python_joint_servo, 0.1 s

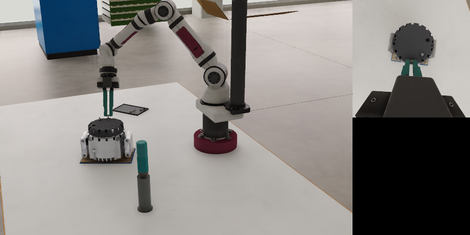R joints 34 32 98 11 69 -140, 388 -135 909, 16 40 -90, 94 -35 2, 8. Camera 748 1583 1561, -32 -87 -36, -93 36 -2
arm.servo_j([0.586, 0.567, 1.710, 0.184, 1.205, -2.448])
arm.gripper.move(0.008)

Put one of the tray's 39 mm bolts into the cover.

arm.gripper.move(0.023)
